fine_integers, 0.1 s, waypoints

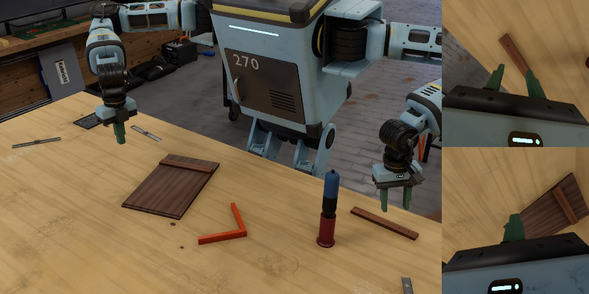R 452 -270 154, 0 0 -100, -98 20 0, 0. L 165 481 69, -3 10 -99, 64 -77 -10, 46. Base. Camera 1218 771 836, -66 -56 -50, -63 78 -3
45175,-27020,15371,-19916,24286,65,0,16524,48085,6942,-28567,-10275,-19,4571,0,0,0

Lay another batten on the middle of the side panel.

45213,-26943,15397,-19896,24268,106,75,16710,47118,6547,-27005,-14700,-126,4571,-16,-5,-1
